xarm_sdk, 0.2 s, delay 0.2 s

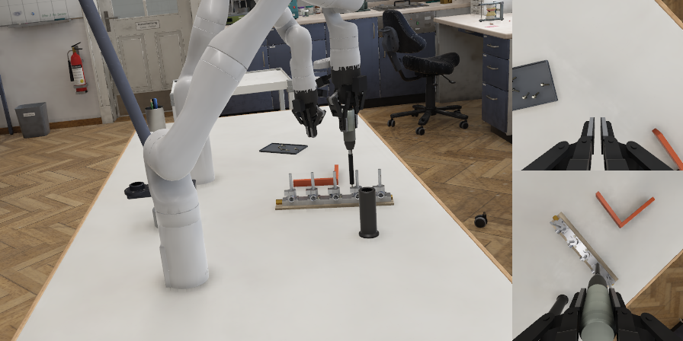R 488 10 226, 0 0 -100, 77 64 0, 32. L 436 413 105, 9 8 -99, 69 -72 0, 8. Camera 217 -1520 623, 1 95 -31, 99 -4 -10
right.set_servo_cartesian([488.0, 10.4, 225.8, -180.0, 0.2, 130.0])
right.set_gripper_position(318)
left.set_servo_cartesian([435.6, 413.3, 104.8, 180.0, -6.9, 43.9])
left.set_gripper_position(80)

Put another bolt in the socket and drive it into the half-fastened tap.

right.set_servo_cartesian([487.9, 10.4, 226.8, -180.0, 0.2, 130.0])
right.set_gripper_position(220)
left.set_servo_cartesian([415.6, 454.9, 96.3, 179.9, -2.1, 71.5])
left.set_gripper_position(84)
